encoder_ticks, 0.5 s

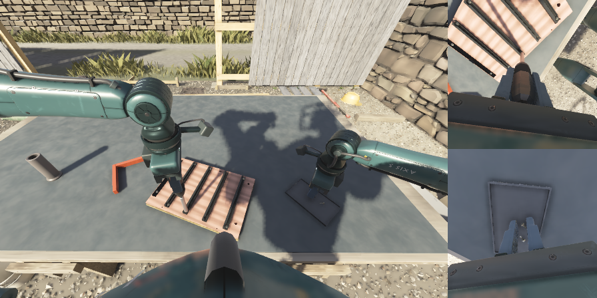R joints 67 61 -83 107 -105 81 -10, 423 -293 28, 0 0 -100, 83 -55 0, 16. L joints 108 39 -103 123 101 -81 3, 356 114 175, 0 -1 -100, -98 -19 0, 30. Torso joints 337. Base. Head 0 43. Camera 112 0 510, 73 0 -68, 0 -100 0
2807,2747,1108,3268,854,2966,1931,16,3273,2488,879,3444,3198,1129,2080,30,337,0,0,2048,2049,2537

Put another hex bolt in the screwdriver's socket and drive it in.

2827,2775,1109,3276,878,2978,1555,16,3274,2488,879,3444,3199,1129,2080,0,337,0,0,2048,2048,2536
